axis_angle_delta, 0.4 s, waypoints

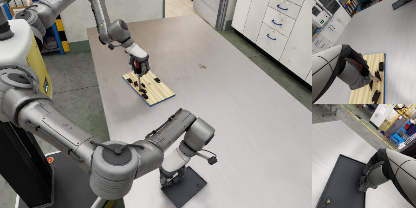R 515 -453 7, 1 -3 -100, -99 -12 0, 0, tips 18 39 122, 19 62 124, 7 47 80, -11 43 71. L 540 105 126, -1 5 -100, -77 64 4, 19, tips 15 -30 134, 26 -66 135, 7 -66 135, -11 -47 60. Base. Camera 327 -848 794, 22 70 -67, 95 -30 0

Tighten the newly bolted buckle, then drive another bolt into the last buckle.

right position: 0.0 0.1 -0.1; rotation: 0.77 0.03 -0.64 0.1; gripper: 0.1; thumb: 0.0 0.1 0.0; index: -0.1 0.3 0.2; middle: 0.0 0.0 0.0; ring: 0.0 0.0 -0.1
left position: 0.0 0.0 0.7; rotation: -0.85 0.52 -0.09 0.2; gripper: 0.4; thumb: -0.9 -3.1 -1.3; index: -0.3 1.4 -0.5; middle: 0.0 1.1 -0.4; ring: 0.0 0.0 0.0
